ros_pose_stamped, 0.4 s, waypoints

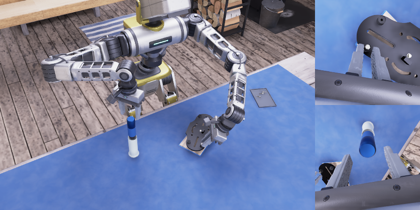R 361 -277 1013, 0 0 -100, -82 -57 0, 58. L 506 1 830, -28 -39 -88, -84 54 3, 15. Base. Camera 1171 -601 1854, -65 36 -68, 48 88 0
right_pose: {position: {x: 0.3608, y: -0.2773, z: 1.0128}, orientation: {x: -0.886, y: 0.464, z: -0.001, w: 0.002}}
right_gripper: {position: 0.0583}
left_pose: {position: {x: 0.5058, y: 0.0014, z: 0.8300}, orientation: {x: 0.469, y: -0.848, z: 0.104, w: 0.224}}
left_gripper: {position: 0.0152}
base: {forward: 0.0000, left: 0.0000, turn_left: 0.000}

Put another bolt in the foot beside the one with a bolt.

right_pose: {position: {x: 0.3607, y: -0.2773, z: 1.0128}, orientation: {x: -0.886, y: 0.464, z: -0.001, w: 0.002}}
left_pose: {position: {x: 0.4941, y: 0.0383, z: 0.8529}, orientation: {x: 0.549, y: -0.811, z: 0.098, w: 0.177}}
left_gripper: {position: 0.0192}
